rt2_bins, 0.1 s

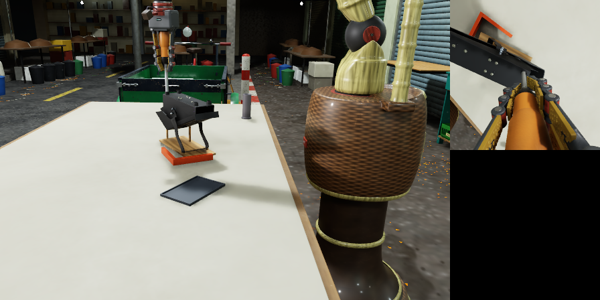R 697 14 273, -1 -2 -100, 91 -42 0, 25. Base. Camera 454 1289 400, 3 -95 -31, -100 -3 1

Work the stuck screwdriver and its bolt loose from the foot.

0 128 128 128 128 128 128 242 128 128 128
